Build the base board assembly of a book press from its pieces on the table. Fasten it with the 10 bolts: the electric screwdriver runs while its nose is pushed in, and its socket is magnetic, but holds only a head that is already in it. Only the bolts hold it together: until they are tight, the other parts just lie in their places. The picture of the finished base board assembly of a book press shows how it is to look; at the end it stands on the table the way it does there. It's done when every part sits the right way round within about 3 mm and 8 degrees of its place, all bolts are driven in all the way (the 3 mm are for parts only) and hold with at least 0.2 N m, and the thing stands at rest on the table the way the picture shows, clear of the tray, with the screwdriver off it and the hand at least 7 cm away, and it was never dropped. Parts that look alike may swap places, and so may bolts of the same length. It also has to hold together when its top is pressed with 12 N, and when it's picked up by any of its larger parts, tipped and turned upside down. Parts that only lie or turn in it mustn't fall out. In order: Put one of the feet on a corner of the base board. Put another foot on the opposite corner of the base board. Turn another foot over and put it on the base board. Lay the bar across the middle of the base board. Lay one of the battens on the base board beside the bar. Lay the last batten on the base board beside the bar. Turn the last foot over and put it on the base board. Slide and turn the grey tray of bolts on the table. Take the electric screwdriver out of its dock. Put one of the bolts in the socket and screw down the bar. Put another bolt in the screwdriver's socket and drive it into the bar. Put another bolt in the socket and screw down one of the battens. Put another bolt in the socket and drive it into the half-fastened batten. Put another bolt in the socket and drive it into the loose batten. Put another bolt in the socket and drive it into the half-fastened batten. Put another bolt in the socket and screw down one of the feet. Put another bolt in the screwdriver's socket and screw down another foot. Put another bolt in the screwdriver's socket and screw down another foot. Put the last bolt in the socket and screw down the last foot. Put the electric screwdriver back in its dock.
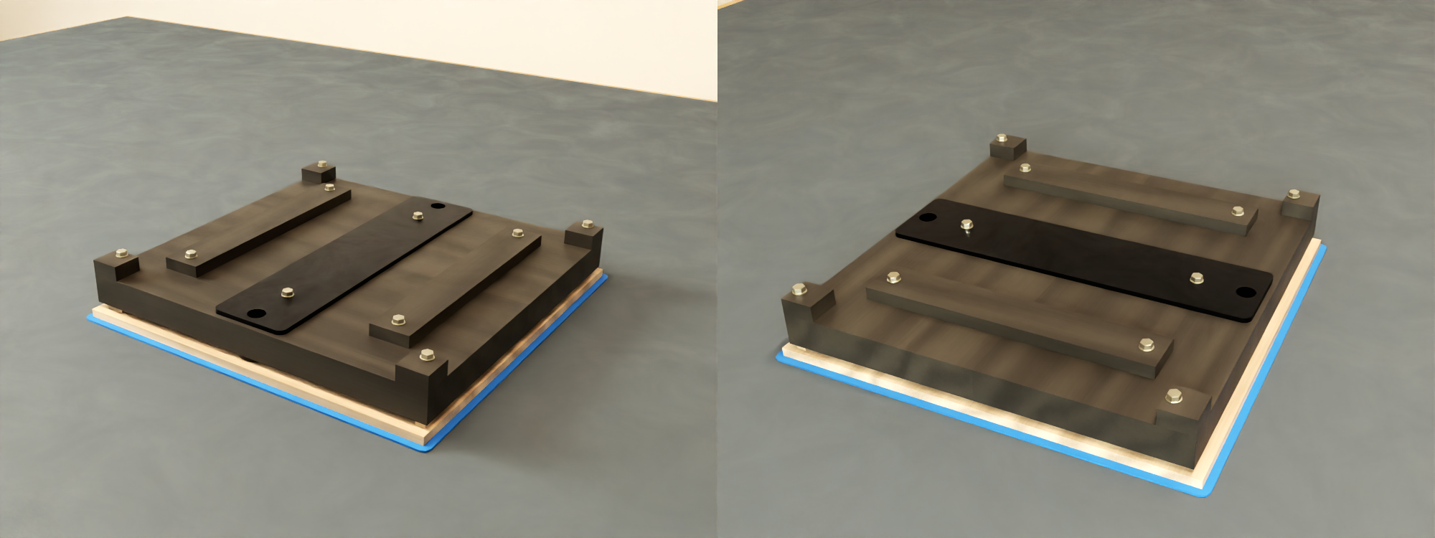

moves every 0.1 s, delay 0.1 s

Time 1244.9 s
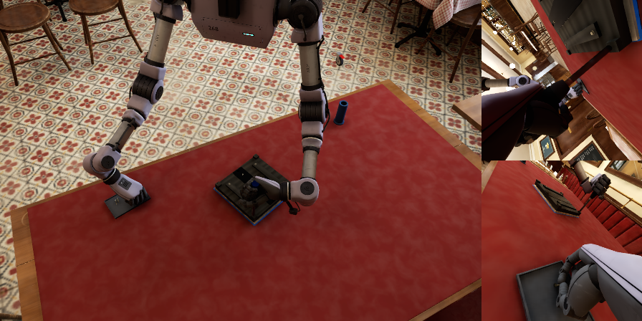C550 R399802451499600499595500470000t514541607i521550609m505544568r489540560l473538555e414722517 L497758418416506445554488417000t535436603i521461566m505462567r489467562l474469559e563731498

R501497500t503501500i500498499m500500501r500500501l500500501 L501505502i499494493m503492489r502492493l500490489
Rm500500502r500500502 Li499494493m503492489r502492493l500490489
R500500501m500500502r500500502l500500502 Li499494493m503492490r502492493l500490489
Rm500500502 Li499494493m503492490r502492492l500490489
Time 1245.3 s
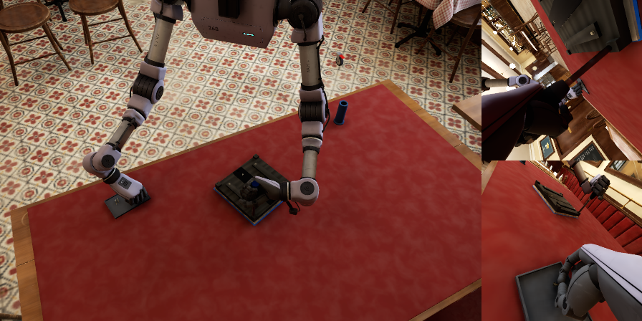C550 R400801451499600499595500470000t515540608i521551609m505544569r489541561l473538555e414722517 L497758418416506445554488417000t535436603i521461566m505462567r489467562l474469559e563731498

Rr500500501 Li499494493m503492489r502492492l500490489
Li499494493m503492489r502491493l500490489
Li499494493m503492489r502491493l500490490
Li499494493m503492489r502491493l500490490
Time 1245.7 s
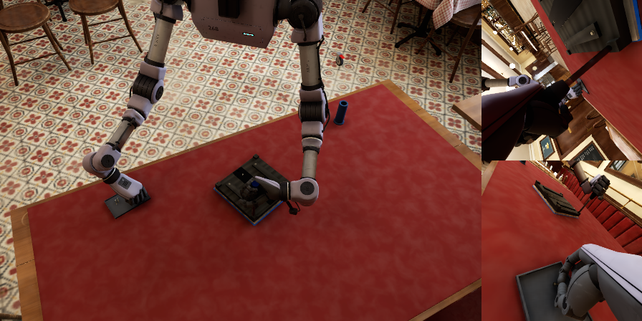C550 R399801451500600499595500470000t516540608i521551609m505544570r489541562l473538556e414722517 L497758418416506445554488416000t535436603i521461566m505462567r489467562l474469559e563731498

Li499494493m503492489r502492493l500490489
Li499494492m503492489r502492492l500490489
R501499501 L501503502i499494492m503492489r502492492l500490489
R501496501 L501499502i499494492m503492489r502492493l500490489
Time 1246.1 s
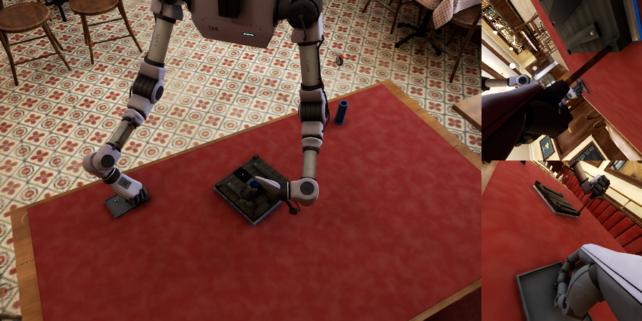C550 R399801451499600499595500470000t516540608i521551609m505544570r489541562l473538556e414722517 L497758418416506445554488417000t535436603i521461566m505462567r489467562l474469559e563731498

R500493501 L502495502i499494493m503492489r502491493l500490489
R500490500 L502493502i499494493m503492489r502491493l500490489
R500485500 L501487501i499494493m503492489r502492493l500490489
R500479500 L500482500i499494493m503492489r502492492l500490489
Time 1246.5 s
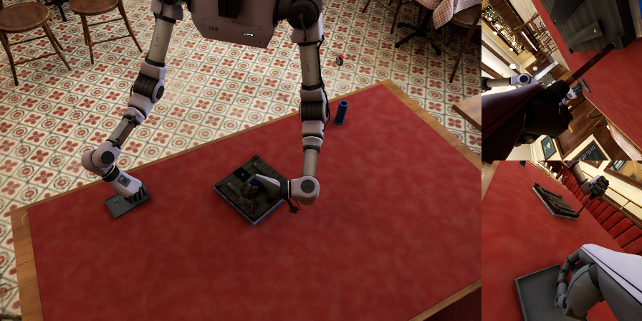C550 R399797451499600499595500470000t516540608i521551609m505544570r489541562l473538556e414723519 L497755419416505445554487417000t535436603i521461566m505462567r489467562l474469559e564731499

R503473498502502497500 L495478502499501503500i499494493m503492489r502492492l500490489
R509466494506507493500 L489474506497502506500i499494493m503492489r502492492l500490489
R516466489510513487500 L484471510495503509500i499494493m503492489r502491493l500490489
R523473485514519481500 L480470512494504511500i499494493m503492489r502491493l500490489
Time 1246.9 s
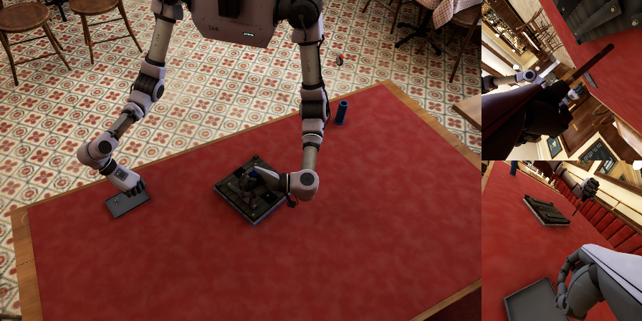C550 R403784450506600505593496463000t516540608i521551609m505544570r489541562l473538556e414724522 L494745420415498447553488416000t535436603i521461566m505462567r489467562l474469559e564731500

R528479483517523477500 L478469513494505512500i499494493m503492489r502491493l500490489
R529481482518524476500t501503499i500496498 L477468513494505512500i499494493m503492489r502492492l500490489
R530482483518524475500 L477469513494504512500i499494493m503492489r502492492l500490489
R530483484517524476500 L477469513494504512500i499494493m503492489r502492492l500490489
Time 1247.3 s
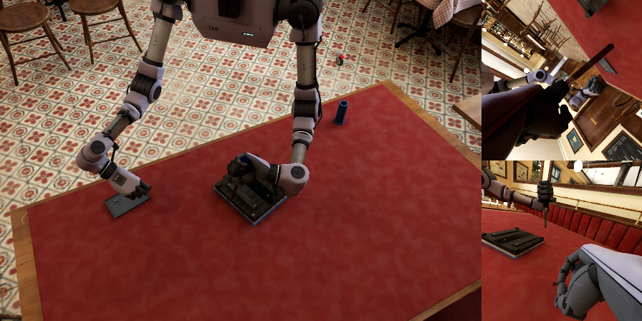C550 R416774443543588520571481432000t516540608i521551609m505544570r489541562l473538556e413721517 L485730426414478454549489414000t535436603i521461566m505462567r489467562l474469559e558733503

R529485485517524476500 L477469513493504512500i499494493m503492490r502491493l500490489
R530485485518524476500 L477469513493505512500i499494493m503492490r502491493l500490488
R530485485518524477500 L477469513494505512500i499494493m503492489r502491493l500490488
R532484485517525476500 L477469512494504512500i499494493m503492489r502492493l500490488
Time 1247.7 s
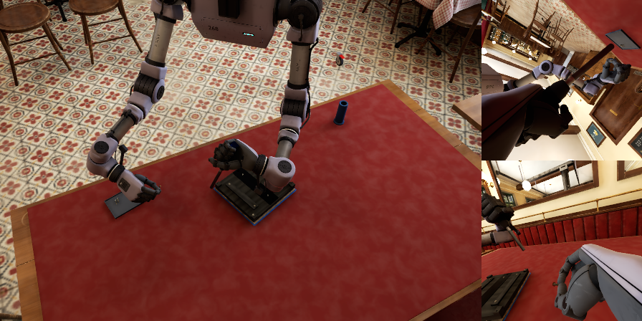C550 R430766436578560519535484408000t516540608i521550609m505544570r489541562l473538556e415723519 L475716432417458462546489412000t535436603i521461566m505462567r489467562l474469559e547734504

R531485487516523477500 L479472511494504511500i499494493m503492489r502492493l500490489
R528487490515520479500 L482477509495503509500i499494493m503492489r502492492l500490489
R522490492512517484500 L487483507497502506500i499494493m503492489r502492492l500490489
R516493495508512489500 L491488505498502504500i499494493m503492490r502491493l500490489
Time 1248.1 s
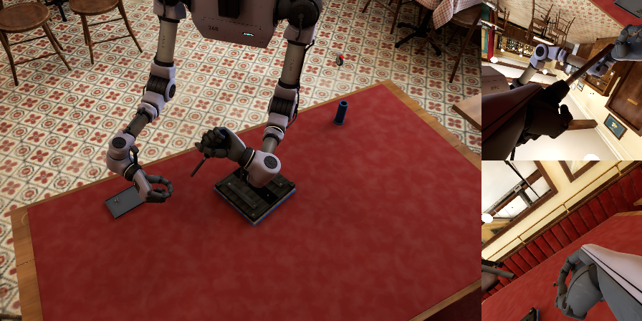C550 R442759430594533503504499400000t516540608i521550609m505544570r489541562l473538556e423729527 L467705437423444469543489411000t535436603i521461566m505462567r489467562l474469559e536734505

R509496497505507493500 L495493503498502502500i499494493m503492490r502491493l500490489
R504498498 L497496500499501501500i499494493m503492490r502491493l500490489
R501500499 Li499494493m503492489r502492493l500490489
Li499494493m503492489r502492493l500490488
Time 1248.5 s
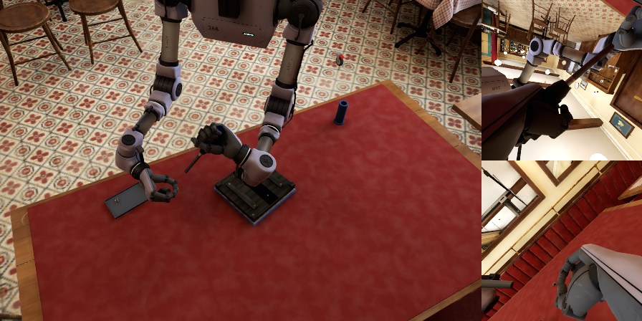C550 R447757428598521494492508401000t516540608i521550609m505544570r489541562l473538556e429732531 L465702438425440473542488410000t535436603i521461566m505462567r489467562l474469559e533733505

Li499494493m503492489r502492493l500490488
Li499494493m503492489r502492493l500490489
Li499493493m503492490r502492493l500490489
Li499493493m503492490r502492493l500490489
Li499494493m503492489r502492492l500490489
Li499494493m503492489r502492492l500490489
Li499494493m503492489r502491493l500490489
Li499494493m503492490r502491493l500490489
Li499494493m503492490r502491493l500490489
Li499494493m503492490r502492493l500490489
Li499494493m503492489r502492493l500490489
Li499494493m503492489r502492493l500490489
Li499494493m503492489r502492493l500490489
Li499494493m503492489r502492493l500490489
Li499494493m503492490r502492493l500490489
Li499494493m503492490r502492493l500490489
Li499494493m503492489r502492493l500490489
Li499494493m503492489r502492493l500490489
Li499494493m503492489r502492493l500490488
Li499494493m503492489r502492492l500490488
Li499494493m503492490r502492492l500490489
Li499494493m503492490r502491493l500490489
Li499494493m503492490r502491493l500490489
Li499494493m503492489r502491493l500490489
Li499494493m503492489r502492493l500490489
Li499494493m503492490r502492493l500490489
Li499494493m503492490r502492493l500490489
Li499494493m503492489r502491493l500490489
Li499494493m503492489r502491493l500490489
Li499494493m503492489r502492493l500490489
Li499494493m503492490r502492492l500490489
Li499494493m503492490r502492492l500490489
Li499494493m503492489r502491493l500490489
Li499494493m503492489r502491493l500490489
Li498494493m503492490r502491493l500490489
Li498494493m503492490r502492493l500490489
Li498494493m503492489r502492493l500490489
Li498494492m503492489r502492493l500490489
Li498494492m503492489r502492493l500490489
Li498494493m503492490r502492493l500490489
R501500500500498502500 L499501501499499499500i499493493m503492490r502492493l500490489
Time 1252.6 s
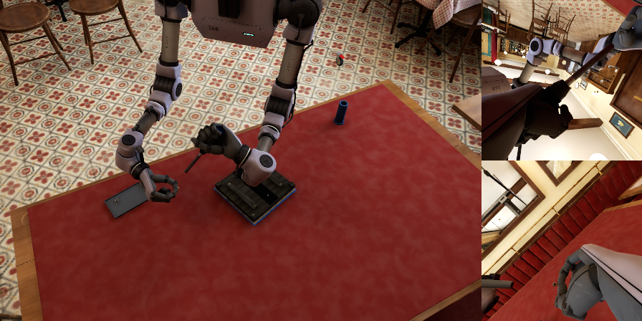C550 R447757428597521494492508401000t516540608i521550609m505544570r489541562l473538556e429732531 L465702438425440473542488410000t535436603i521461566m505462567r489467562l474469559e533733505

R503500499500495504500 L497504503497499497500i499493493m503492490r502492493l500490489
R505500497501491508500 L493507506494499494500i499494493m503492489r502492492l500490489
R507501496501487511500 L490510508490499490500i498494493m503492489r502492492l500490488
R508501495501485512500 L489512509489498489500i499494493m503492489r502491493l500490489
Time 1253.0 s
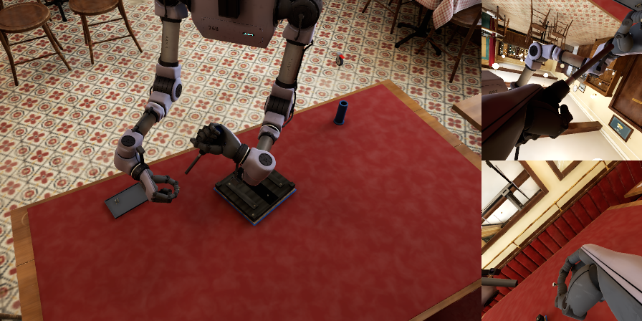C550 R448757428596528501499508400000t516540608i521550609m505544570r489541562l473538556e429731528 L463704440423442474543482411000t535436603i521461566m505462567r489467562l474469559e533733505

R509501495501485513500 L489512509490498490500i499494493m503492490r502491493l500490489
R508498498501488511500 L491510508492499491500i499494493m503492490r502491493l500490489
R507494502501492507500 L494507506494499493500i499494493m503492490r502492493l500490489
R507491504 L497504503497500496500i499494493m503492489r502492493l500490489
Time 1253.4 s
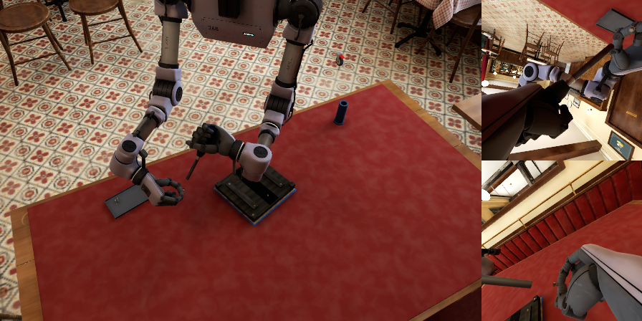C550 R452758428588544521518511402000t516540608i521550609m505544570r489541562l473538556e431726517 L458709444415450480541463417000t535436603i521461566m505462567r489467562l474469559e533734507

R506491505500499501500 L499501501i499494493m503492489r502492493l500490489
R503493504 Li499494493m503492489r502491493l500490489
Li499494493m503492490r502491493l500490489
Li499494493m503492490r502492493l500490489
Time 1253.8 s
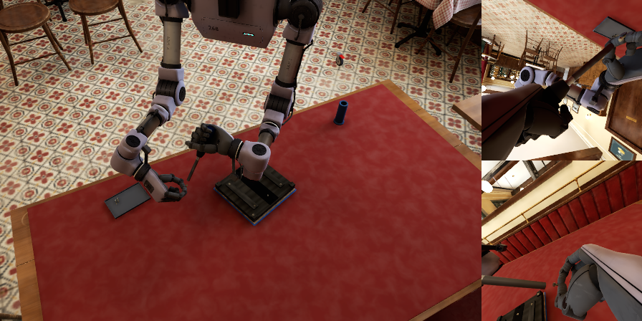C550 R454755430585546524521512403000t516540608i521550609m505544570r489541562l473538556e434727518 L457710445414453481540460418000t535436603i521461566m505462567r489467562l474469559e533734508

Li499494493m503492489r502492492l500490489
Li499494493m503492489r502492492l500490488
Li499494493m503492489r502491493l500490489
Li499494493m503492490r502491493l500490489
Li499494493m503492490r502491493l500490489
Li498494493m503492489r502492493l500490489
Li498494493m503492489r502492493l500490489
Li498494493m503492489r502492493l500490489
Li498494493m503492490r502492493l500490489
Li498494493m503492490r502492493l500490489
Li498494493m503492489r502492493l500490489
Li498494493m503492489r502492493l500490489
Li498494493m503492489r502492493l500490489
Li498494493m503492490r502492493l500490489
Li498494493m503492490r502492493l500490489
Li498494493m503492489r502492492l500490489
Li498494493m503492489r502492492l500490489
Li498494493m503492489r502491493l500490489
Li498494493m503492490r502491493l500490489
Li498494493m503492490r502491493l500490489
Li498494493m503492490r502492493l500490489
Li498494493m503492489r502492493l500490489
Li498494493m503492489r502492493l500490489
Li498494493m503492489r502491493l500490489
Li498494493m503492489r502491493l500490489
Li498494493m503492490r502492493l500490489
Li498494493m503492490r502492492l500490489
Li498494493m503492489r502492492l500490488
Li498494493m503492489r502491493l500490489
Li498494493m503492489r502491493l500490489
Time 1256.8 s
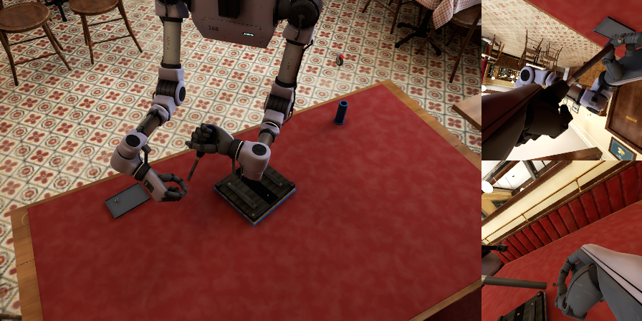C550 R454755430585546524521512403000t516540608i521550609m505544570r489541562l473538556e434727518 L457710445414453481540460418000t535436603i521461566m505462567r489467562l474469559e533734508

Li498494493m503492490r502491493l500490489
Li498494493m503492490r502492493l500490489
Li498494493m503492489r502492493l500490489
Li498494493m503492489r502492493l500490489
Rt502504498 Li498494493m503492489r502492493l500490489
Li498494493m503492489r502492493l500490489
Li498494493m503492489r502492493l500490489
Li498494493m503492489r502492493l500490489
Li498494493m503492490r502492493l500490489
Li498494493m503492490r502492493l500490489
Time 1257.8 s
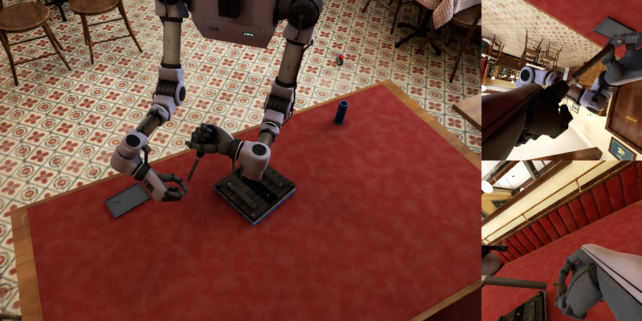C550 R454755430585546524521512403000t516540608i521550609m505544570r489541562l473538556e434727518 L457710445414453481540460418000t535436603i521461566m505462567r489467562l474469559e533734508

Li498494493m503492489r502492493l500490489
Li498494493m503492489r502492492l500490489
Li498494493m503492489r502492492l500490489
R501499501t500503498 Li498494493m503492490r502491493l500490489
R501498503500501500500 Li498493493m503492490r502491493l500490489
R502496504500502499500 Li498493493m503492489r502491493l500490489
R502496504t501503499 Li498494493m503492489r502492493l500490489
R502495504499501499500 Li498494493m503492489r502492493l500490489
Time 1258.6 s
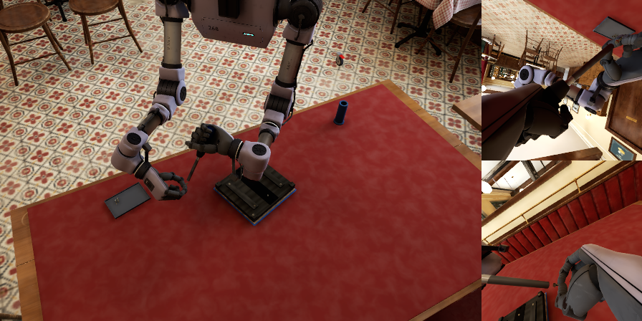C550 R454754431586546523519512403000t515540608i521550609m505544570r489541562l473538556e435728520 L457710445414453481540460418000t534436603i521461566m505462567r489467562l474469559e533734508

Li498494493m503492489r502492493l500490489
R501498501 Li498494493m503492489r502491493l500490489
R500498500 Li498494493m503492490r502492493l500490489
Li498494493m503492490r502492493l500490489
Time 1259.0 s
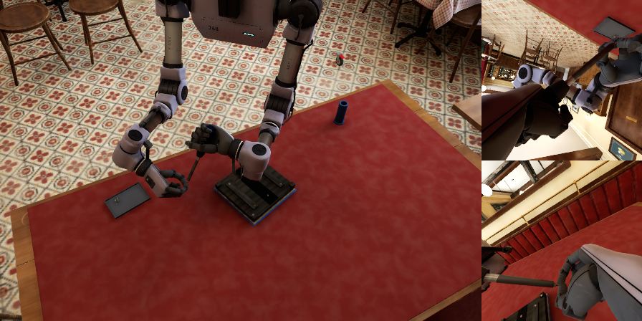C550 R455752432587545522519511402000t515540608i521550609m505544570r489541562l473538556e435729521 L457710445414453481540460418000t534436603i521461566m505462567r489467562l474469559e533734508

R500500500 Li498494493m503492489r502492492l500490489
Li498494493m503492489r502492492l500490489
R501500500 Li498494493m503492489r502491493l500490489
Li498494493m503492490r502491493l500490489
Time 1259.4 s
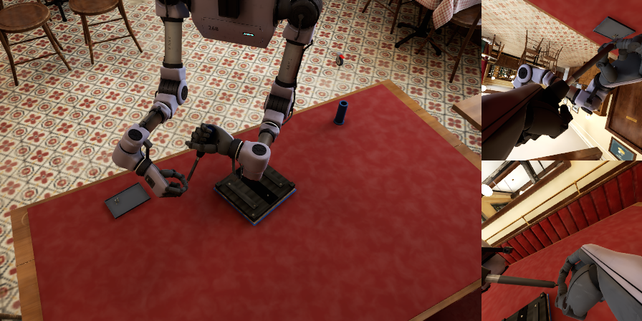C550 R455752432587545522519511402000t515540608i521550609m505544570r489541562l473538556e435729521 L457710445414453481540460418000t534436603i521461566m505462567r489467562l474469559e533734508

R500500501 Li498494493m503492490r502491493l500490489
Li498494493m503492489r502492493l500490489
Li498494493m503492489r502492493l500490489
Li498494493m503492489r502492493l500490488
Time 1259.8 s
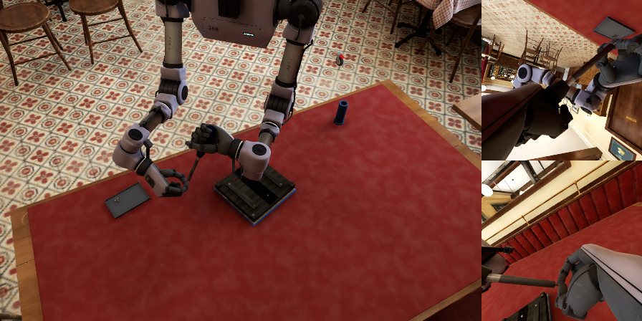C550 R455752432587545522519511402000t515540608i521550609m505544570r489541562l473538556e436729522 L457710445414453481540460418000t534436603i521461566m505462567r489467562l474469559e533734508

R500499500 Li498494493m503492489r502492493l500490488
Li498494493m503492489r502491493l500490489
Li498494493m503492490r502491493l500490489
Li498494493m503492490r502492493l500490489
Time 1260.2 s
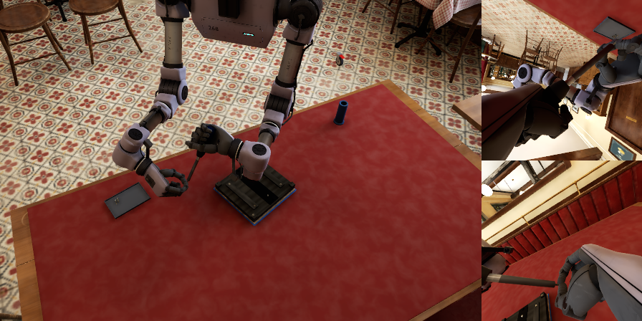C550 R455752432587545522519511402000t515540608i521550609m505544570r489541562l473538556e436729522 L457710445414453481540460418000t534436603i521461566m505462567r489467562l474469559e533734508

R501499500 Li498494493m503492489r502492492l500490489
Li498494493m503492489r502492492l500490489
Li498494493m503492489r502491493l500490489
L499500500499500500500i498494493m503492490r502491493l500490489
Li498494493m503492490r502491493l500490489
Li498494493m503492489r502492493l500490489
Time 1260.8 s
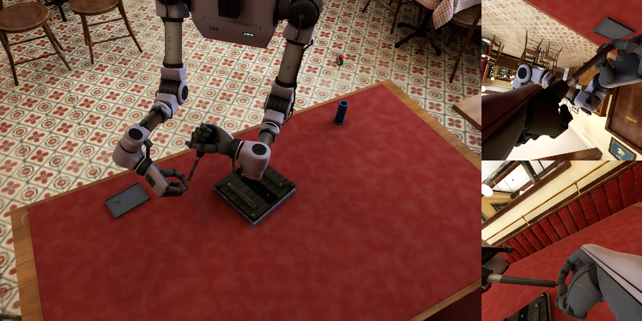C550 R455751432587545522519511402000t515540608i521550609m505544570r489541562l473538556e436729522 L457710445414453481540459418000t534436603i521461566m505462567r489467562l474469559e533734508

R500500500 L500499499500500500500i498494493m503492489r502492493l500490489
Li498494493m503492489r502492493l500490489
Li498494493m503492489r502492493l500490489
Li498494493m503492490r502492493l500490489
Li498494492m503492490r502492493l500490489
Li498494492m503492489r502492493l500490489
